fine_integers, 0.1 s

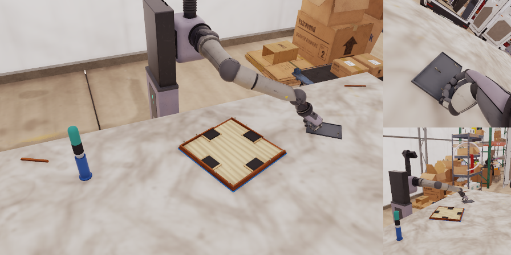R 399 -588 11, 11 24 -96, 74 -67 -9, 0, tips 15 34 89, 16 45 91, 5 38 53, -8 36 47. Base. Camera -491 -1497 914, 27 74 -61, 94 -35 0
39906,-58822,1073,-27006,-11715,-2919,0,1477,3441,8947,1576,4538,9069,541,3759,5273,-821,3590,4725,0,0,0

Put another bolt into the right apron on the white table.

40260,-57388,1801,-26936,-12121,-2808,20,1497,3694,8841,1599,4288,8969,542,3762,5265,-817,3514,4793,13,1,0
